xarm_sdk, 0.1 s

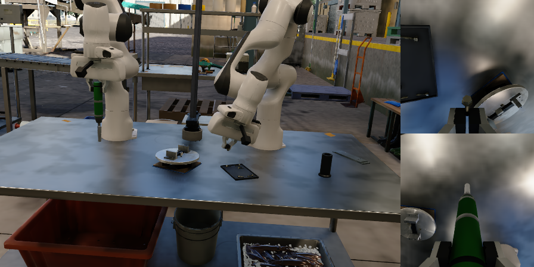R 542 -293 1078, 0 -1 -100, -26 -96 1, 30. L 484 168 881, 2 -35 -94, 46 -83 32, 3. Camera 1883 150 1309, -96 -6 -27, -7 100 4
right.set_servo_cartesian([541.6, -292.8, 1078.3, 179.7, 0.1, -15.2])
right.set_gripper_position(317)
left.set_servo_cartesian([483.9, 168.5, 880.9, 161.2, 8.6, 26.3])
left.set_gripper_position(28)

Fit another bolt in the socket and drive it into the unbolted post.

right.set_servo_cartesian([541.7, -292.7, 1079.3, 179.6, 0.1, -15.2])
right.set_gripper_position(2)
left.set_servo_cartesian([497.8, 161.3, 895.5, 160.8, 17.5, 43.3])
left.set_gripper_position(0)
